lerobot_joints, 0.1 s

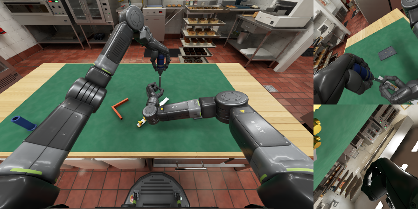R joints 80 11 -106 94 -14 -91 18, 593 -23 185, 76 -65 -2, 65 76 0, 0, tips 18 41 106, 19 53 107, 7 44 66, -10 42 59, -21 41 53. L joints 84 4 -38 59 70 -92 -27, 588 -19 312, -1 -2 -100, -32 95 -2, 25, tips 15 -26 124, 24 -65 125, 7 -66 125, -10 -43 56, -22 -41 51. Torso joints 266. Base. Head 0 46. Camera 106 0 592, 65 0 -76, 0 -100 0
{"right_j1.pos": 79.6, "right_j2.pos": 10.5, "right_j3.pos": -105.9, "right_j4.pos": 93.7, "right_j5.pos": -14.3, "right_j6.pos": -90.6, "right_j7.pos": 17.9, "right_grip.pos": 0, "right_thumb_x.pos": 17.9, "right_thumb_y.pos": 40.5, "right_thumb_z.pos": 105.8, "right_index_x.pos": 19.3, "right_index_y.pos": 53.5, "right_index_z.pos": 107.4, "right_middle_x.pos": 6.8, "right_middle_y.pos": 43.8, "right_middle_z.pos": 66.4, "right_ring_x.pos": -10.3, "right_ring_y.pos": 41.8, "right_ring_z.pos": 58.8, "right_little_x.pos": -21.2, "right_little_y.pos": 40.6, "right_little_z.pos": 53.0, "left_j1.pos": 83.9, "left_j2.pos": 3.6, "left_j3.pos": -38.0, "left_j4.pos": 58.8, "left_j5.pos": 69.5, "left_j6.pos": -92.1, "left_j7.pos": -27.1, "left_grip.pos": 26, "left_thumb_x.pos": 15.4, "left_thumb_y.pos": -25.7, "left_thumb_z.pos": 123.8, "left_index_x.pos": 24.0, "left_index_y.pos": -65.5, "left_index_z.pos": 125.4, "left_middle_x.pos": 7.0, "left_middle_y.pos": -66.1, "left_middle_z.pos": 125.2, "left_ring_x.pos": -10.3, "left_ring_y.pos": -42.9, "left_ring_z.pos": 56.0, "left_little_x.pos": -21.7, "left_little_y.pos": -41.4, "left_little_z.pos": 51.1, "t1.pos": 265.9, "forward.pos": 0.0, "left.pos": 0.0, "turn_left.pos": 0.0, "pan.pos": 0.0, "tilt.pos": 45.7}

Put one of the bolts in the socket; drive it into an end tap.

{"right_j1.pos": 79.7, "right_j2.pos": 10.6, "right_j3.pos": -105.8, "right_j4.pos": 93.8, "right_j5.pos": -14.2, "right_j6.pos": -90.5, "right_j7.pos": 17.8, "right_grip.pos": 0, "right_thumb_x.pos": 18.3, "right_thumb_y.pos": 42.4, "right_thumb_z.pos": 104.8, "right_index_x.pos": 19.6, "right_index_y.pos": 51.6, "right_index_z.pos": 105.3, "right_middle_x.pos": 6.8, "right_middle_y.pos": 44.3, "right_middle_z.pos": 66.1, "right_ring_x.pos": -10.3, "right_ring_y.pos": 41.9, "right_ring_z.pos": 58.9, "right_little_x.pos": -21.2, "right_little_y.pos": 41.1, "right_little_z.pos": 52.4, "left_j1.pos": 83.9, "left_j2.pos": 3.6, "left_j3.pos": -38.0, "left_j4.pos": 58.9, "left_j5.pos": 69.5, "left_j6.pos": -92.1, "left_j7.pos": -27.1, "left_grip.pos": 10, "left_thumb_x.pos": 18.4, "left_thumb_y.pos": -57.7, "left_thumb_z.pos": 111.8, "left_index_x.pos": 20.7, "left_index_y.pos": -48.4, "left_index_z.pos": 119.4, "left_middle_x.pos": 5.7, "left_middle_y.pos": -50.4, "left_middle_z.pos": 119.1, "left_ring_x.pos": -10.5, "left_ring_y.pos": -43.2, "left_ring_z.pos": 55.8, "left_little_x.pos": -21.3, "left_little_y.pos": -41.4, "left_little_z.pos": 51.1, "t1.pos": 265.9, "forward.pos": 0.0, "left.pos": 0.0, "turn_left.pos": 0.0, "pan.pos": 0.0, "tilt.pos": 45.7}
